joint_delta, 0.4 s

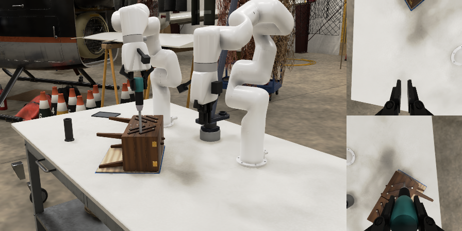R joints 16 20 38 79 -6 75 149, 459 117 350, 3 21 -98, 99 -13 0, 36. L joints -18 -26 2 133 1 73 89, 393 425 281, 1 0 -100, -96 -27 -1, 12. Camera 1191 1366 635, -56 -78 -27, -81 58 -2

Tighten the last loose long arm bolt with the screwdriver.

R514513496462491537507491
